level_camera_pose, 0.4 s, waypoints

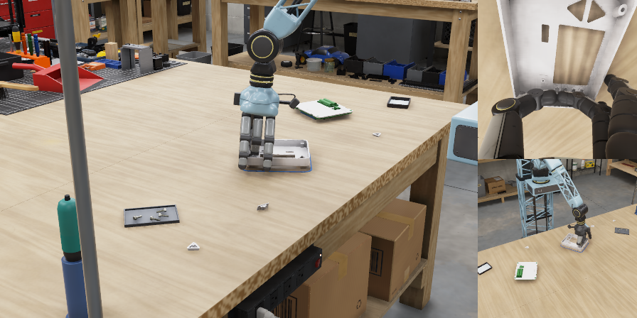R 35 576 1532, -10 99 -6, 1 -5 -100, 0, tips 0 -12 158, 30 94 176, 0 9 160, -30 94 177. Camera 602, 0 36 93, 100 1 0
R509644633490599494501495400000t500500500i500500500m500500500r500500500

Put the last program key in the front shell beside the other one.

R508645633504600495500495400000t500502498m500494497
